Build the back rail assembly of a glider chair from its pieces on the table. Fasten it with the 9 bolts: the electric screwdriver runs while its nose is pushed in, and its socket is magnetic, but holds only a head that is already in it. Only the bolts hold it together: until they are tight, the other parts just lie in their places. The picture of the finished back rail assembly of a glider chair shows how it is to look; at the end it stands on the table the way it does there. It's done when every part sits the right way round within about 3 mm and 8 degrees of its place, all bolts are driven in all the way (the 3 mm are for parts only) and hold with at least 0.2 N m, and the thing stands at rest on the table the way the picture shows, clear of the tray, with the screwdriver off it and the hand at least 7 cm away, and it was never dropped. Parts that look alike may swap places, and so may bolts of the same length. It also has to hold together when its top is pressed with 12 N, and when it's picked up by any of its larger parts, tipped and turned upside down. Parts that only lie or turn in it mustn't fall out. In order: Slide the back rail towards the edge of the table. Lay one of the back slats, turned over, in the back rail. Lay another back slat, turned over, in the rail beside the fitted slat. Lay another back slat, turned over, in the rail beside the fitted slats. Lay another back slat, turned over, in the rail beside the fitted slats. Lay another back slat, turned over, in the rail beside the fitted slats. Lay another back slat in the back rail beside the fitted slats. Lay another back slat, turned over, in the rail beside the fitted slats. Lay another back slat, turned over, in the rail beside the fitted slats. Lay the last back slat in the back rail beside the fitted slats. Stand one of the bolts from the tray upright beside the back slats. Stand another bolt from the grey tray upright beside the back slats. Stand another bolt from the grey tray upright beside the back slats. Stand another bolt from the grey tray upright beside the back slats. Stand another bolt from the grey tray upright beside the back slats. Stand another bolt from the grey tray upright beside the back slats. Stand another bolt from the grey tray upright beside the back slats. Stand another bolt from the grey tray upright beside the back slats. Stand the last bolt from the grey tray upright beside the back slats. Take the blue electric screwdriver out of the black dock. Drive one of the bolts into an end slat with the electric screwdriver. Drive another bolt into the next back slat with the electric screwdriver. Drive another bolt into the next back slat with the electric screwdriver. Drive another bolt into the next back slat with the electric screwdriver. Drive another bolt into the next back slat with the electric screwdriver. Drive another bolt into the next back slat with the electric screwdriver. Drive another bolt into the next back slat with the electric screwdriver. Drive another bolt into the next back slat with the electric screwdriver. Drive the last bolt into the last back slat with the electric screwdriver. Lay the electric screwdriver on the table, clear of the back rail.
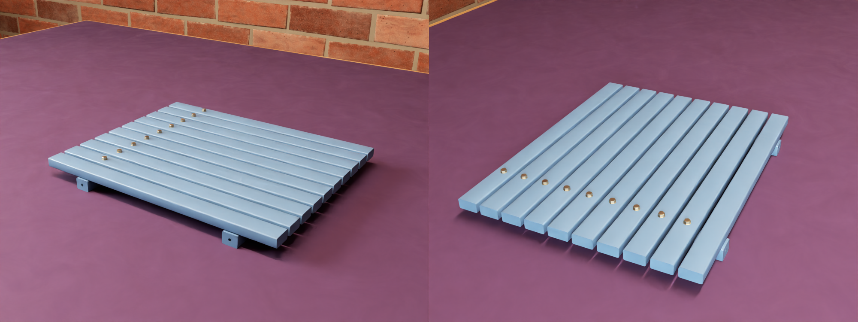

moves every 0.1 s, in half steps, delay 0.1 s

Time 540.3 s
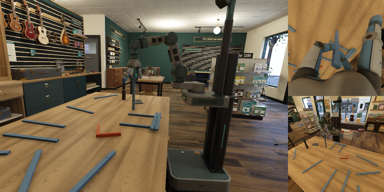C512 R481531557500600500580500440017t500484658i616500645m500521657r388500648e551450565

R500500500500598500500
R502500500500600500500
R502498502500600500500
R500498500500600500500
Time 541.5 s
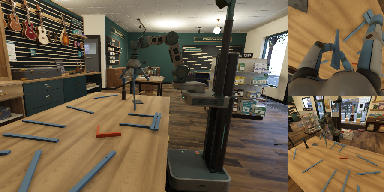C512 R481531557500600500476500403018t500484658i617500645m500521657r388500648e552451560

R500498500500570500500e501502482
R500498498500594500500
R500498498500600500500
R500500502500598500500
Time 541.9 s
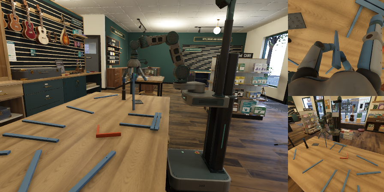C512 R481531557500600500420500440018t500484658i617500645m500521657r388500648e552451557

R500500500500596500500
R500500498500588500500
R500500500500580500500
R500500502500566500500
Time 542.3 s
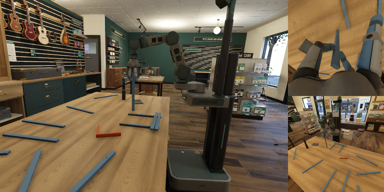C512 R481531557500600501400500492018t500484658i617500645m500521657r388500648e552451555

R502500500500550500500
R502502500500530500500
R502504502500512500500
R500510500
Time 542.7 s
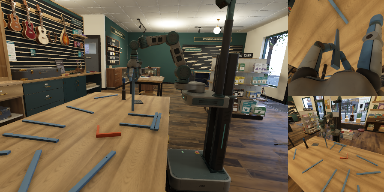C512 R481532557500600501402500518018t500484658i617500645m500521657r388500648e552452554

R497514492
R495512475
R493508461
R491504448
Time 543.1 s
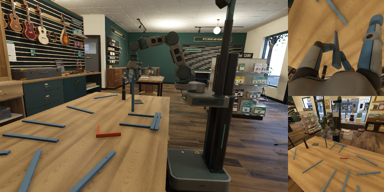C512 R481534552500600501402500517017t500485658i617500645m500521657r388500648e551452552

R490506440
R489510436
R487512434
R487516434
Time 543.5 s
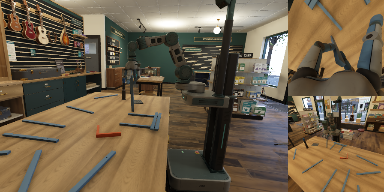C512 R478535539500600501402500517018t500485658i617500645m500521657r388500648e548454547

R487520434
R489524434
R487526436
R487528438
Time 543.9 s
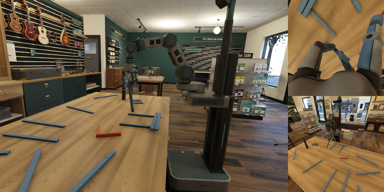C512 R475541523500600501402500517018t500485658i617500645m500521657r388500648e543458540

R486532440
R488538440
R490542442
R492544444
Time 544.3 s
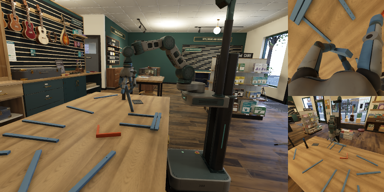C512 R473548512500600501402500517018t500485658i617500645m500521657r388500648e538464533

R493546449
R493550451
R492552456
R492554458
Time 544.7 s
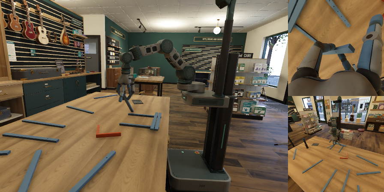C512 R471559501500600501402500517018t500485658i617500645m500521657r388500648e534471527

R494558459
R495560463
R496562469
R497560477
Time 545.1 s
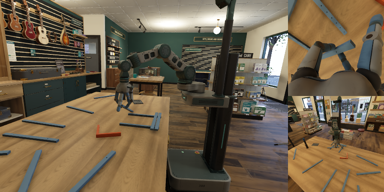C512 R470572493500600501401500517018t500485658i617500645m500521657r388500648e530480521

R499556482
R498550486
R498546488
R497540492
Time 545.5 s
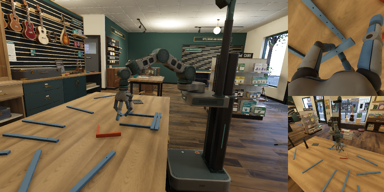C512 R469583490500600501402500517018t500485658i617500645m500521657r388500648e527487519

R499530496
R498524500
R498518500
R500514500
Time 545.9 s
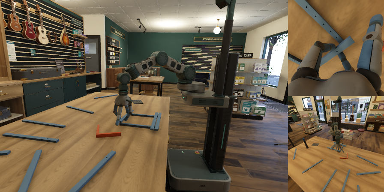C512 R469589489500600501401500517018t500485658i617500645m500521657r388500648e526491518

R500508500
R500504500
R500504500498502500500
R500502500
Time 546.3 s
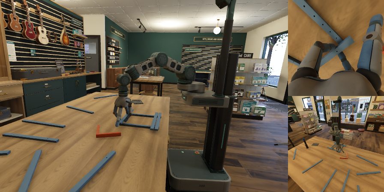C512 R469590489500600501402500518018t500485658i617500645m500521657r387500647e526492517

hold
R500502500498500502500
hold
hold
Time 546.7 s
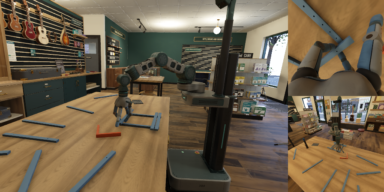C512 R469590489500600502402499518018t500485658i617500645m500521657r387500647e526491517

hold
Rt500503499m500496499
Rt500501500m500499500r501500500
Rt500499500m500501500r499500500
Rt500497500m500503500r500500501
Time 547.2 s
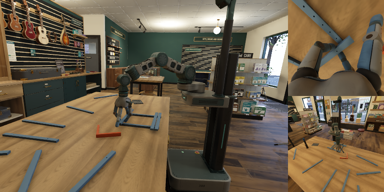C512 R469590489500600501402499518020t500484658i617500645m500522658r386500646e526491517

Rt500495499m500505499
Rt500483499i503500497m500513499r498500499
Rt500486500i505500495m500509500r497500497
Ri506500495m500505500r495500496
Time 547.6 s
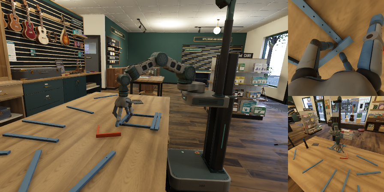C512 R469591489500600501402500518045t500469658i620500642m500533657r384500645e526491517

Rr488500489
Ri503500497r493500493
hold
hold
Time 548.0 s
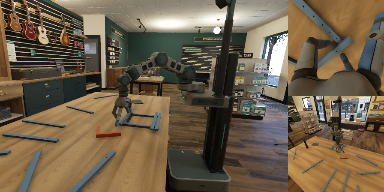C512 R469591489500600500402499518046t500468658i624500638m500533657r376500638e526491518

hold
Rr500500501
Rr501500501
Rr500500501
hold
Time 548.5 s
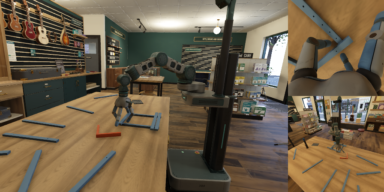C512 R469591489500600500402499518046t500468658i624500638m500533657r376500638e526491518

R500498500
R500494502
R500486502
R502478502500504500500
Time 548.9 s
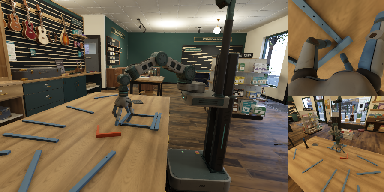C512 R469588489499600500402499518046t500468658i624500638m500533657r376500638e526490518

R501472504500512498500
R501470508500522498500
R500470512500534500500
R504472517500544500500e514480502
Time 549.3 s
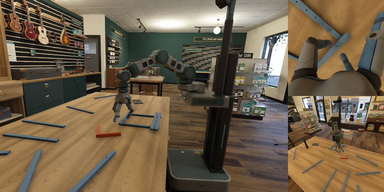C512 R469583491500600500406500533046t500468658i624500638m500533657r376500638e527486519

R505474519500554500500
R507476521500558500500
R505478523500556500500
R503480521500548500500
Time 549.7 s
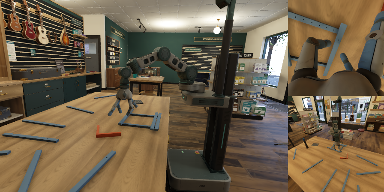C512 R470578495500600500427500568046t500468658i624500638m500533657r376500638e530481521

R504484515500538498500
R501490510500526498500
R499496506500514500500
R500498502
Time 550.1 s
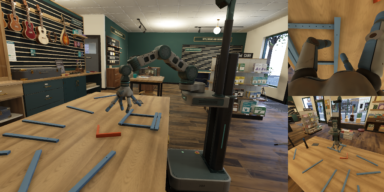C512 R471576497500600500443500582046t500468658i624500638m500533657r376500638e531479522

hold
hold
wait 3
Rt500495501i498500502m500505502r502500502
Rt500478505i490500508m500522505r510500508
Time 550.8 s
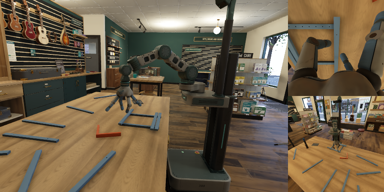C512 R471575497500600500443500582048t500466658i624500639m500533658r376500638e531479522

Rt500459504i479500514m500540504r521500514
Rt500449498i474500516m500546500r526500516
Rt500463495i479500512m500541496r521500512
Rt500480495m500526495
